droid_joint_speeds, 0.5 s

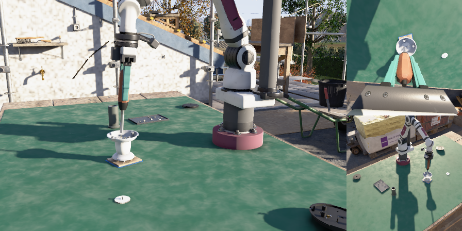R joints -5 18 105 -19 60 -9, 395 29 197, 9 -2 -100, 1 100 -2, 29. Camera 615 1044 391, -33 -91 -24, -94 34 -1

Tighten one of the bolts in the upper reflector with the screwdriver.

[0.03, 0.17, -0.24, -0.04, 0.27, -0.16, 1.00]
